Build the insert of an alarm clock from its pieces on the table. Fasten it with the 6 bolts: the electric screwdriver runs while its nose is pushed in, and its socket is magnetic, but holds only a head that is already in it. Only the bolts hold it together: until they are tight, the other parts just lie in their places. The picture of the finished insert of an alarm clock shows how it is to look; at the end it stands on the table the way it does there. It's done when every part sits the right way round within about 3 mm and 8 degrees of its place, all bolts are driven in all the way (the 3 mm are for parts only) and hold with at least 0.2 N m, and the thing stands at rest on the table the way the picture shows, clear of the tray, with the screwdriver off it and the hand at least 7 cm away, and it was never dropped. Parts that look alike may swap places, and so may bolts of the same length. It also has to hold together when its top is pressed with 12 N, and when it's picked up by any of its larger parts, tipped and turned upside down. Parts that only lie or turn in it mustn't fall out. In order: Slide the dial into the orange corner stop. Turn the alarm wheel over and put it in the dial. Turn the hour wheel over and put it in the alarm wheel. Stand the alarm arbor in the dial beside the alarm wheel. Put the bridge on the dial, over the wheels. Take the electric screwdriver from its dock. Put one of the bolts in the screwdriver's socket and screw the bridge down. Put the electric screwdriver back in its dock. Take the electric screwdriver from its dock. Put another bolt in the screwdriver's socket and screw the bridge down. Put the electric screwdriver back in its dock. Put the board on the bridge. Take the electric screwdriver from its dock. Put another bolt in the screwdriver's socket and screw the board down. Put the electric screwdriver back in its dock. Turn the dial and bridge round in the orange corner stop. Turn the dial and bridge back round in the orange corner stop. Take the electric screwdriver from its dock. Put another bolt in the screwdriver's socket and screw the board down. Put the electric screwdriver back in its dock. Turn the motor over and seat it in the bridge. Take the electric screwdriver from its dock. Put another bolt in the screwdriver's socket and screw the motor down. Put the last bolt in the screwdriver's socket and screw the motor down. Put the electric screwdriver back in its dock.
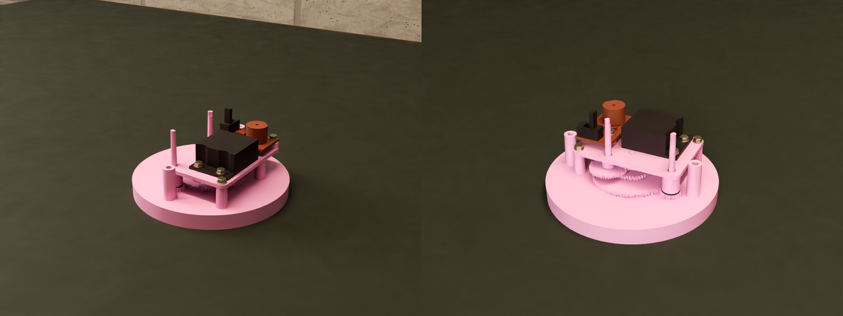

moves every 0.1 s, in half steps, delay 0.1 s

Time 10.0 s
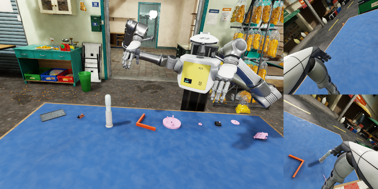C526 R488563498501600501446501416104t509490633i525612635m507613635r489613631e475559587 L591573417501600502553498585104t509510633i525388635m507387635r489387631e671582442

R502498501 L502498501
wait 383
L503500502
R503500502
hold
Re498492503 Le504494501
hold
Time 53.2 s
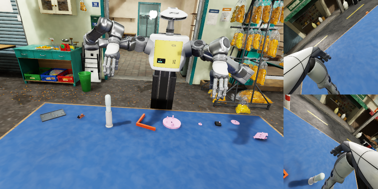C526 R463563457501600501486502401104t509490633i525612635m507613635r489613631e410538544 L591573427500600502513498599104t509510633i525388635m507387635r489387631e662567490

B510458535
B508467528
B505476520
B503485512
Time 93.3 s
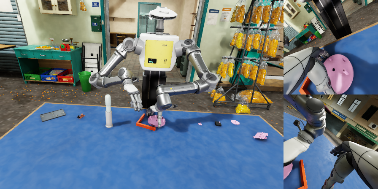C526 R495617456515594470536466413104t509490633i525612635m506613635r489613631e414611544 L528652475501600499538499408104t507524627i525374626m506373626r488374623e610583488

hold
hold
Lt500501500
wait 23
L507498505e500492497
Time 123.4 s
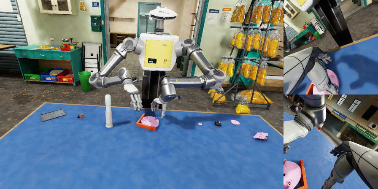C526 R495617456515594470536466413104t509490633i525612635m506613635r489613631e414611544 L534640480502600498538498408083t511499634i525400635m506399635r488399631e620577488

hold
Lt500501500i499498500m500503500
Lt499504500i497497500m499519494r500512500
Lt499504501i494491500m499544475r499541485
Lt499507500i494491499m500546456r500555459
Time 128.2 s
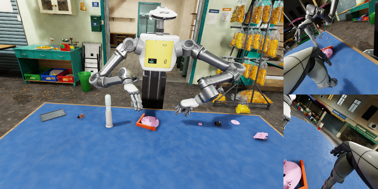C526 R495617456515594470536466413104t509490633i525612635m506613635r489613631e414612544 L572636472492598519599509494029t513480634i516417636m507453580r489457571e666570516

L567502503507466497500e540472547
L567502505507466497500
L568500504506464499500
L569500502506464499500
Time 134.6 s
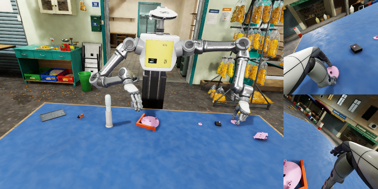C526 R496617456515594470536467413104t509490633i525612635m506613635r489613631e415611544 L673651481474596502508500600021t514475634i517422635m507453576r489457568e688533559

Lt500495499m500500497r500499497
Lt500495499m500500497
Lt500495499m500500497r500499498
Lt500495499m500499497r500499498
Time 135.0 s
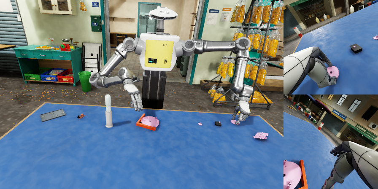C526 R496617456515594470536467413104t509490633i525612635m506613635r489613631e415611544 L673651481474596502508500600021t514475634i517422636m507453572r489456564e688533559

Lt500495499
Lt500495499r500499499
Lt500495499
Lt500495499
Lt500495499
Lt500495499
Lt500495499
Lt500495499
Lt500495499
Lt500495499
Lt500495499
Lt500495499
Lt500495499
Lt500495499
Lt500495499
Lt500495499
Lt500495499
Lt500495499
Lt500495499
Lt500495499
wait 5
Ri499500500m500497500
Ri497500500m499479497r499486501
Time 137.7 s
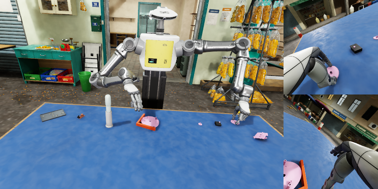C526 R496617456515594470536467413104t509490633i525612635m506613635r489613631e415611544 L673651481474596502508500600022t514475634i517422635m507452569r489454562e688533559

Ri494500500m499449481r499458493
Ri493500500m500441454r500435465
Rm501459451r501449445
Rm501485466r502474453
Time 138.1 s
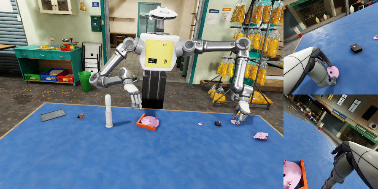C526 R496617456515594470536467413077t509490633i518612634m505553603r488555611e415611544 L673651481474596502508500600022t514475634i517422635m507452569r489454562e688533559

hold
Rm500500496r501499493
Rr500501495
Rr500501496
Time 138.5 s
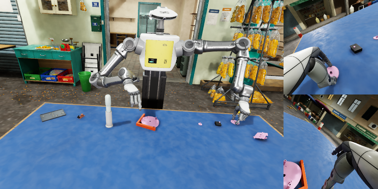C526 R496617456515594470536467413073t509490633i517611635m506547581r490543575e415611544 L673651481474596502508500600022t514475634i517422635m507452569r489454562e688533559

hold
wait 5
Rt500502501i499500500
R499498502500500497500t501506501i499496501 L499496502
R502496501501502491500t501509501i499493501 L499490502
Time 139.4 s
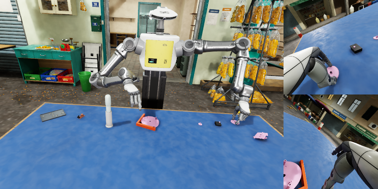C526 R496617456515594470536466413072t509491633i516610635m506547580r489544571e415611544 L673651481474596502508500600022t514475634i517422635m507452569r489454562e688533559

R504494501503502482500t502510500i500490500 L491482499502500501500
R508492499503504475500t501507500i500490500 L479474495504498505500t500494499
R511490498503504468500i500491500 L458468487509496511500t500494499e494482484
R515488496504504463500t500502499i500491500 L436464480515494518500t500494499
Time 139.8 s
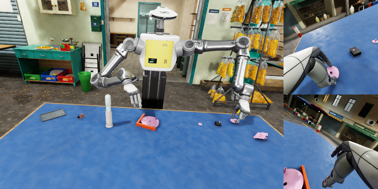C526 R498616456528592471529464412054t511502635i516598636m506547580r489544571e416614547 L670647480471596504507498600022t514475634i517423635m507452569r489454562e688531560

R516490494505506462500t501506500i500490500 L419464473517494524500t500494499
R516492494505506462500t501509500i500491500 L411466470519492525500t500494499
R515490496504506463500t501510500i500496500 L409466470520492527500t500494499
R515490496504506463500t501510500i500496500e529534518 L404466470519492528500t500494499
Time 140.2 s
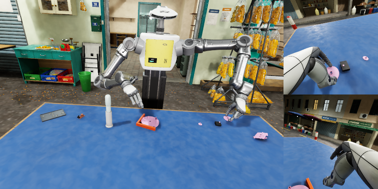C526 R503613454551582473515461409042t512509634i516586636m506547580r489544571e421618552 L653640475454588514503485599022t514475634i517423635m507452569r489454562e687529555

R515490496505506462500t500504500i500499500 L402466473519492528500t500494499
R517490497503504461500t500509499i501486498m500500498r500500499 L405462472519492528500t500494499
R516490499502504462500t501526495i503469492m500500496r500500497 L409462473519494528500t500494499
R516494499504506463500t504542487i506456483r500500497 L410464471519494528500t500494499e488512455
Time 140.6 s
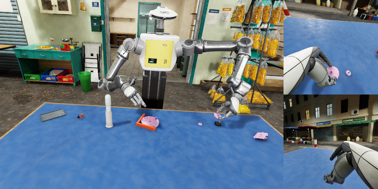C526 R507611453571565474501462408028t513518634i517578635m506547579r489544571e427625557 L632633468436573523501471596022t514475634i517423635m507452569r489454562e685531548

R514494498505506462500t499496501i499511502m500500502r500500501 L410468471520492527500t500494499
R517492497505506462500m500500502 L409470470520492527500t500494499
R518492498504506463500m500500502 L408472475518492527500t500494499
R519488497504506463500m500500501 L407470479518492527500t500494499
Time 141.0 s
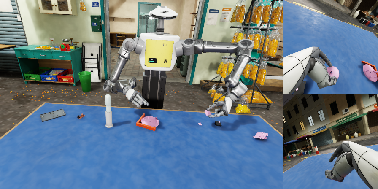C526 R512609452585544472487467406023t514524634i517578635m507547579r489544571e437631562 L611626462421555529504458591022t514475634i517423635m507452569r489454562e682534538

R519490497505506462500 L407472479519492528500t500494499
R519492497505506462500m500500501 L406472473519492528500t500494499
R519492497505506462500 L406474473519492528500t500494499
R519490497505504462500 L405472475520492527500t500494499
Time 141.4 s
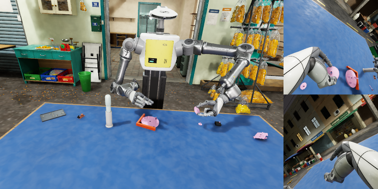C526 R517606451593520470475476406029t513519634i516582636m507547580r489544571e449636567 L591619457410533530508446584022t514475634i517423635m507452569r489454562e678540529

R519490497504504463500 L402470476519492525500t500494499
R521492498504506463500 L400466476518492527500t500494499
R518492498505506465500 L400468476519492528500t500494499e467548457
R517492500505504469500 L405470475519490528500t500494499e466556462
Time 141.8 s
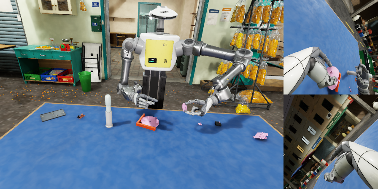C526 R522604450594494467466488407029t513519634i516582636m507547580r489544571e463639571 L569612451404509528516436576022t514475634i517423635m507452569r489454562e672548519

R513496499503504475500 L405470475518490527500t500494499e462556464
R507496500501504484500 L405466475519490525500t500494499e458556466
R500496503500502493500 L413470481517492524500t500494499
L425476484514492522500t500494499
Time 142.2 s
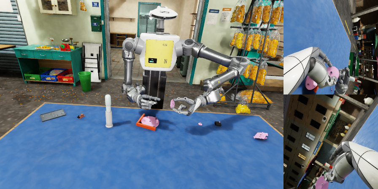C526 R524602449591480464463495407029t513519634i516582636m507547580r489544571e473640573 L549605445403486522525430567022t514475634i517423635m507452569r489454562e664559511

L448484488511494515500t500494499
L471490492506496509500t500494499
L488494499502498504500t500494499e492516497
L497496500t500494499
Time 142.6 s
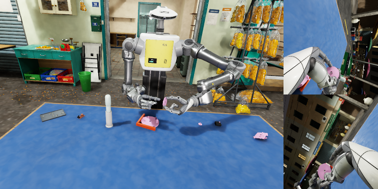C526 R524602449591480464463495407029t513519634i516582636m507547580r489544571e473640573 L539602442405475517530428563022t514475634i517423635m507452569r489454562e658565506

Lt500494499
L499498502t500494499
Lt500494499
Lt500494499
Lt500494499
Lt500494499
Lt500494499
Lt500494499
Lt500494499
Lt500494499
Lt500494499
Lt500494499
Lt500494499
Lt500494499
Lt500494499
Lt500494499
Lt500494499
Lt500494499
Lt500494499
Lt500494499
Lt500494499
Lt500494499
Lt500494499
Lt500494499
Lt500494499
Lt500494499
Lt500494499
Lt500494499
Lt500494499
Lt500494499
Lt500494499
Lt500494499
Lt500494499
R509500501496508492500 Lt500494499
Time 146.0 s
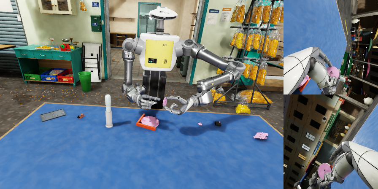C526 R524602449591480464463495407029t513519634i516582636m507547580r489544571e473640573 L539602442405475517530428563022t514475634i517423635m507452569r489454562e658566506

R522502500491518481500 Lt500494499
R528502502490522479500 Lt500494499
R527502504491520481500 Lt500494499
R518500503494514488500 Lt500494499
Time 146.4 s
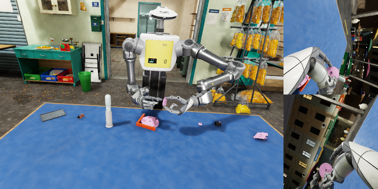C526 R528602449585470456453495412029t513519634i516582636m507547580r489544571e486640577 L539602442405475517530428563022t514475634i517423635m507452569r489454562e658566506

R506500502497506493500 Lt500494499
Lt500494499
Lt500494499
Lt500494499
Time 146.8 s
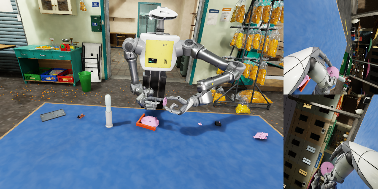C526 R530602449580464452447496415029t513519634i516582636m507547580r489544571e492639579 L539602442405475517530428563022t514475634i517423635m507452569r489454562e658566506

Lt500494499
Lt500494499
Lt500494499
Lt500494499
Lt500494499
Lt500494499
Lt500494499
Lt500494499
Lt500494499
Lt500494499
Lt500494499
Lt500494499
Lt500494499
Lt500494499
Lt500494499
Lt500494499
Lt500494499
Lt500494499
Lt500494499
Lt500494499
Lt500494499
Lt500494499
Lt500494499
R499498502 Lt500494499
Lt500494499
Lt500494499
R499498502 Lt500494499
Lt500494499
Lt500494499
Lt500494499
Lt500494499
Lt500494499
Lt500494499
Lt500494499
Lt500494499
Lt500494499
Lt500494499
Lt500494499
Lt500494499
Lt500494499
Lt500494499
Lt500494499
Lt500494499
Lt500494499
Lt500494499
Lt500494499
Lt500494499
Lt500494499
Lt500494499
Lt500494499
Lt500494499
Lt500494499
Lt500494499
Lt500494499
Lt500494499
Lt500494499
Lt500494499
Lt500494499
Lt500494499
Lt500494499
Lt500494499
Lt500494499
Lt500494499
Lt500494499
Lt500494499
Lt500494499
Lt500494499
Lt500494499
Lt500494499
Lt500494499
Lt500494499
Lt500494499
Lt500494499
Lt500494499
Lt500494499
Lt500494499
L498498503t500494499
L493502507t500494499
L489506509t500494499
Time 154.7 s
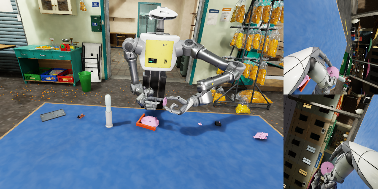C526 R530602449580464452447496415029t513519634i516582636m507547580r489544571e492639579 L539602442405475517530428563022t514475634i517423635m507452569r489454562e658566506

L486506510t500494499
L487504508t500494499
L490502508t500494499
L494500505t500494499
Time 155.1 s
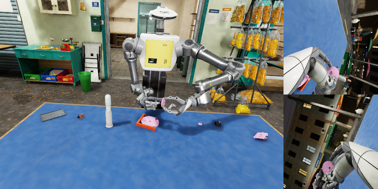C526 R530602449580464452447496415029t513519634i516582636m507547580r489544571e492639579 L537603444405475517530428563022t514475634i517423635m507452569r489454562e657567506

L495498504t500494499
Lt500494499
Lt500494499
Lt500494499
Lt500494499
Lt500494499
Lt500494499
Rt500500499 L496498502t500494499
Lt500494499
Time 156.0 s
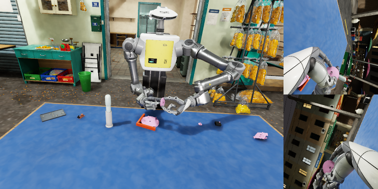C526 R530602449580464452447496415029t513519634i516582636m507547580r489544571e492639579 L536603444405475517530428563022t514475634i517423635m507452569r489454562e656566505

L497498500t500494499
Ri500499499 Lt500494499
Lt500494499
Rt500500501 Lt500494499
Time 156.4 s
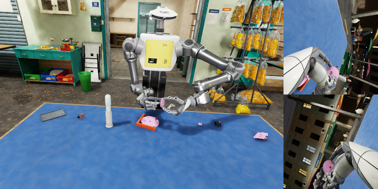C526 R530602449580464452447496415029t513519633i516583635m507547580r489544571e492639579 L536604444405475517530428563022t514475634i517423635m507452569r489454562e656566505

Ri500501500 Lt500494499
Rt501504501 Lt500494499
Rt501505500 Lt500494499
Rt501505500 Lt500494499
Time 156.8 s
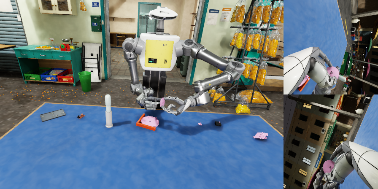C526 R530602449580464452447496415029t513520634i516583635m507547580r489544571e492639579 L536604444405475517530428563022t514475634i517423635m507452569r489454562e656566505

Rt500501499 Lt500494499
Rt500504499i500495500m500500499r500500499 Lt500494499
Rt500506499i500493500m500500496r500500497 Lt500494499
Rt500506499 Lt500494499
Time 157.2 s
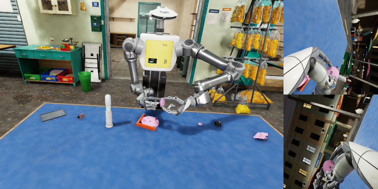C526 R530602449580464452447496415025t514524634i516582635m507547580r489544571e492639579 L536604444405475517530428563022t514475634i517423635m507452569r489454562e656566505

Rt500506499m500500497r500500497 Lt500495499
Rt500505499m500500497r500500497 Lt500495499
Rt500505499i501497499m500500497r500500497 Lt500495499
Rt500505499m500500497r500500497
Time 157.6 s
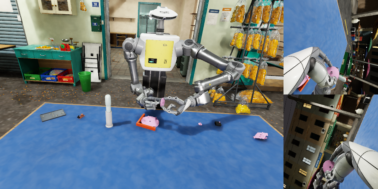C526 R530602449580464452447496415021t514525634i516579635m507547575r489544567e492639579 L536603444405475517530428563022t514475634i517423635m507452569r489454562e656566505

Rt500505499m500500497r500501497 Lt500495499
Rt500505499i500497500m500500497
Rt500505499m500501497r500501498
Rt500505499r500501499
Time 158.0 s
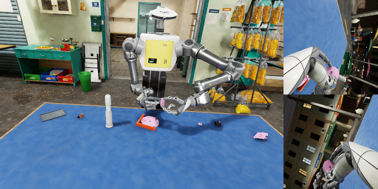C526 R530602449580464452447496415021t514525634i517579635m507547571r489545563e492639579 L536603444405475517530428563022t514475634i517423635m507452569r489454562e656566505

Rt500505499
Rt500505499
Rt500505499
Rt500505499
Rt500505499
Rt500505499
Rt500505499
Rt500505499
Rt500505499
Rt500505499
Rt500505499
Rt500505499
Rt500505499
Rt500505499
Rt500505499
Rt500505499
Rt500505499
Rt500505499
Rt500505499
Rt500505499
Rt500505499
Rt500505499
Rt500505499
Rt500505499
Rt500505499
Rt500505499
Rt500505499
Rt500505499
Rt500505499
Rt500505499
Rt500505499
Rt500505499
Rt500505499
Rt500505499
Rt500505499
Rt500505499
Rt500505499
Rt500505499
Rt500505499
Rt500505499
Rt500505499
Rt500505499
Rt500505499
Rt500505499
Rt500505499
Rt500505499
Rt500505499
Rt500505499
Rt500505499
Rt500505499
Rt500505499
Rt500505499
Rt500505499
Rt500505499
Rt500505499
Rt500505499
Rt500505499
Rt500505499
Rt500505499
Rt500505499
Rt500505499
Rt500505499
Rt500505499
Rt500505499
Rt500505499
Rt500505499
Rt500505499
Rt500505499
Rt500505499
Rt500505499
Rt500505499
Rt500505499
Rt500505499
Rt500505499
Rt500505499
Rt500505499
Rt500505499
Rt500505499
Rt500505499
Rt500505499
Rt500505499
Rt500505499
Rt500505499
Rt500505499
Rt500505499
Rt500505499
Rt500505499
Rt500505499
Rt500505499
Rt500505499
Rt500505499
Rt500505499
Rt500505499
Rt500505499
Rt500505499
Rt500505499
Rt500505499
Rt500505499
Rt500505499 Lt500495500i500506499
Rt500505499 Lt500497500i500503499m500501502r500501502
Rt500505499 Lt499502500i499498500m500501506r500501505
Rt500505499 Lt499506500i500494500m500500506r501503508
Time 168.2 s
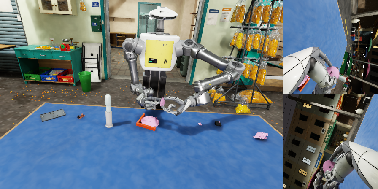C526 R530602449580464452447496415022t514525633i516578635m507548569r489545562e492639579 L536603444405475517530428563021t514475634i517423635m507452570r489454562e656566505

Rt500505499 Lt499507500i500493500m500500507r501502507
Rt500505499 Lt499508500i500493500m500500506r500501505
Rt500504499 Lt499506500i499495500
Li499499500
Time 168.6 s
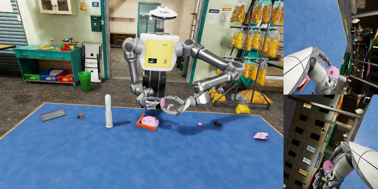C526 R530602449580464452447496415022t515526633i516579635m507548569r489545562e492639579 L536604444405475517530428563030t513481634i517416635m507453578r490457571e656566505

Rt500504500 Lt500500501i500501500
Rt500504500 Lt500498500
Rt500504500
Rt500504499
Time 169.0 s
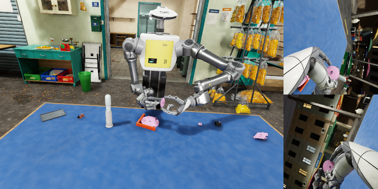C526 R530602449580464452447496415021t515526634i516579635m507548569r489545562e492639579 L536604444405475517530428563034t513484634i516416635m507453580r489457571e656566505

Rt500504499
Rt500504499 Lt500498500
Rt500504499 L500500503
Rt500504499 L507500500
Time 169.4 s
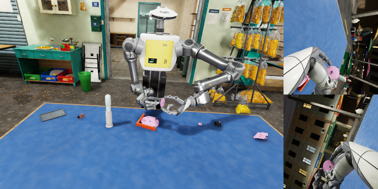C526 R530602449580464452447496415021t515526634i516579635m507548569r489545562e492639579 L536603444405475517530428563032t513483634i516416635m507453580r489457571e656566505

Rt500504499 L516502499
Rt500504499 L524506497
Rt500504499 L532508496496500499500t500501500
R496492502499498504500t500504499 L528510498488504496500
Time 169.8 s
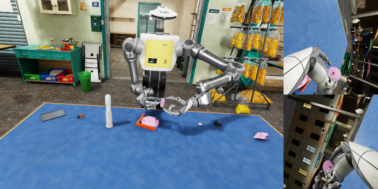C526 R530602449580464452447496415021t515526633i516579635m507548569r489545562e492639579 L540604443405475517530428563031t513481634i516416635m507453580r489457571e658568507

R495486504499494509500t500504499e469506485 L518512498479508495500
R491480509499490516500t500504499 L506514499473510493500
R489472512498486523500t500504499 L498516499470510491500
R490464515495484528500 L496514499465512490500
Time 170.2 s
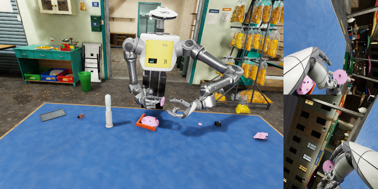C526 R530600449584469456451492413021t515526633i516579635m507548569r489545562e487640577 L545608443405481525531436571032t513482634i516416635m507453580r489457571e659574511

R489464516495482531500t500504500e398500458 L497514500465512490500
R489470516497482532500t500504500 L499514502465512490500
R491478516495482531500 L500510500465512490500
R492490514495480531500t500504499 L500512500465512490500
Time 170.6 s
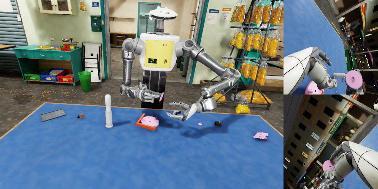C526 R528594453594489467466480408021t515526634i516579635m507548569r489545562e467640570 L545612442407497536534454582032t513482634i516416635m507453580r489457571e657580512

R491502513497480532500t500504499 L499514502465512490500
R491512513496480534500t500504499 L498512503465512490500e487516498
R492516511496482534500t500504499 L497512505465512490500
R492518511496482534500t500504499 L497512505465512490500
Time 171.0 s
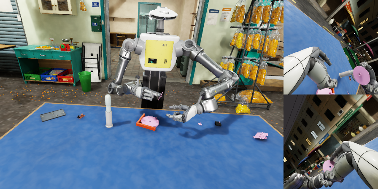C526 R527595456598511481485471405021t515526634i516579635m507548569r489545562e443633560 L545615442411514544539474588032t513482634i516416635m507453580r489457571e654584512

R492516514496480534500t500504499 L496514502465512490500
R494514515496480534500t500504499 L496514502465512490500
R494514515496480534500t500504499 L495512504467512491500
R494516515496480534500t500504499 L497514505467512491500e488510496
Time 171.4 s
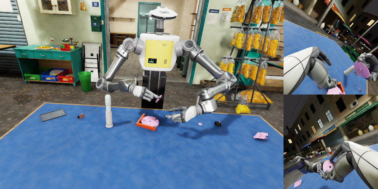C526 R525600459593535493506467406021t515526633i516579635m507548569r489545562e424621550 L544619442417532545546494588032t513482634i516416635m507453580r489457571e652588512

R494518515496480534500t500504499 L497514505465512490500
R494518515497480532500t500504499 L495514504465512490500
R494518515497482532500t500504499 L497514505465512490500
R497516515498482535500t500504499 L497514505465512490500
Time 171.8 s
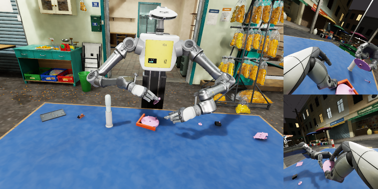C526 R524605462582557505527469409021t515526633i516579635m507548569r489545562e410604539 L543623443424549542555513583032t513482634i516416635m507453580r489457571e650590512

R500514514498480535500t500504500 L497514505465512490500
R500516514496480534500t500504500 L498514506465512490500
R499520516496480534500 L498514506465512490500
R499528516496480534500t500504499 L498514506465512490500
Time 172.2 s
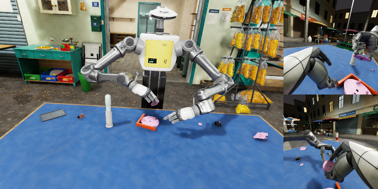C526 R522610465564576513546475415021t515526634i516579635m507548569r489545562e405590529 L543627443432565534563529572032t513482634i516416635m507453580r489457571e649592513

R500538514496482534500t500504499 L500514507465512490500e497504498
R500552514497482532500t500504499 L501514506465512490500
R500564514497482532500t500504499 L501514506465512490500
R499572516497482532500t500504499 L497516508466512489500
